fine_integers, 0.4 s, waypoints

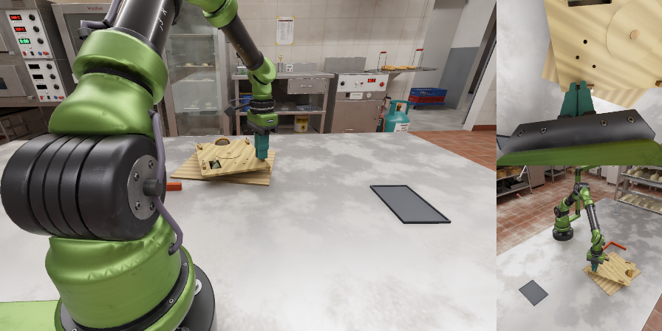R 444 -178 60, 0 0 -100, 93 36 0, 6. Camera -174 -122 314, 90 -2 -43, -3 -100 -1
44379,-17758,5959,17711,25932,-61,600

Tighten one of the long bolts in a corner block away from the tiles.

44744,-17545,5960,23931,20337,16,349
